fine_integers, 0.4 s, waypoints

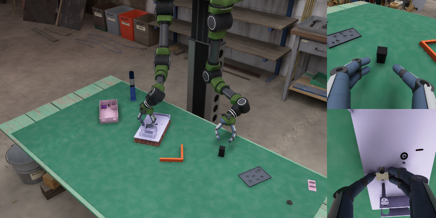R 572 64 55, 2 1 -100, -43 90 0, 31, tips 0 -25 145, 12 23 146, -12 24 146. L 388 519 74, 75 34 -58, 41 -91 0, 50, tips 0 34 145, 12 -33 147, -12 -33 147. Base. Camera 1680 1245 1231, -61 -57 -55, -68 74 -1
57176,6361,5472,-6937,30429,12,3099,0,-2474,14480,1151,2315,14559,-1152,2353,14600,38777,51892,7413,-25703,-5584,-13342,4968,0,3387,14540,1151,-3291,14691,-1152,-3290,14691,0,0,0

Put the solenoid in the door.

57126,6326,5294,-6943,30442,35,5156,0,-3578,14479,1152,3418,14654,-1151,3329,14602,38784,51885,7408,-25699,-5575,-13338,5014,0,3413,14544,1151,-3325,14696,-1151,-3325,14696,-3,-7,3
